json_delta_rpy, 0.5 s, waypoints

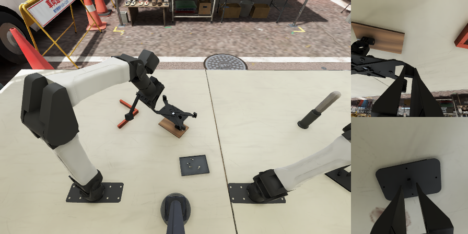R 127 -645 39, 0 1 -100, 76 65 0, 24. L 381 108 119, 32 -25 -91, 61 79 0, 15. Camera -85 0 639, 62 0 -78, 0 -100 0

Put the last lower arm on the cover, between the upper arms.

{"right": {"position": {"x": 0.2, "y": 0.0, "z": 0.1}}, "left": {"position": {"x": 0.1, "y": 0.0, "z": -0.1}, "rotation": {"roll": -0.2, "pitch": 0.1, "yaw": 0.0}, "grip": 0.42}}
